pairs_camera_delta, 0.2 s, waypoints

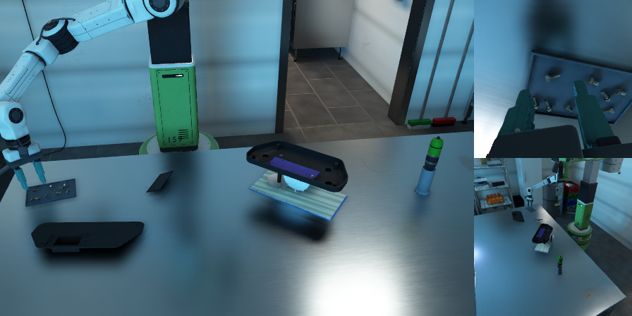R -636 75 1340, 12 89 43, 72 -38 58, 44. Base. Camera 844, 0 -84 -55

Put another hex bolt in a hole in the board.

position x=+0 y=+3 z=+1 rotation rx=+1.5 ry=-0.8 rz=+1.3 grip=-5
